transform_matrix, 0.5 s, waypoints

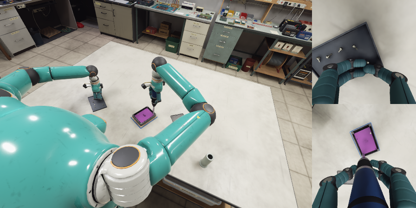R 507 -127 938, 1 2 -100, 71 71 3, 27, tips 0 -23 144, 12 21 146, -12 21 146. L 494 292 761, 0 0 -100, 90 44 0, 0, tips 0 7 128, 12 -4 129, -12 -4 129. Base. Camera -33 -307 1530, 64 20 -74, 38 -92 8
right matrix: -0.707 0.707 0.014 0.507 0.708 0.706 0.021 -0.127 0.005 0.025 -1.000 0.938; gripper: 0.027; thumb: 0.000 -0.023 0.144; index: 0.012 0.021 0.146; middle: -0.012 0.021 0.146
left matrix: -0.437 0.899 -0.005 0.494 0.899 0.437 0.000 0.292 0.002 -0.004 -1.000 0.761; gripper: 0.000; thumb: 0.000 0.007 0.128; index: 0.012 -0.004 0.129; middle: -0.012 -0.004 0.129
base: 0.000 0.000 0.000

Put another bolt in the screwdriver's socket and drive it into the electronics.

right matrix: -0.707 0.707 0.015 0.506 0.708 0.706 0.021 -0.127 0.004 0.026 -1.000 0.940; gripper: 0.012; thumb: 0.000 0.008 0.130; index: 0.012 -0.004 0.136; middle: -0.012 -0.003 0.137
left matrix: -0.437 0.899 -0.004 0.494 0.899 0.437 0.000 0.292 0.001 -0.004 -1.000 0.776; thumb: 0.000 0.005 0.128; index: 0.012 -0.002 0.128; middle: -0.012 -0.003 0.129
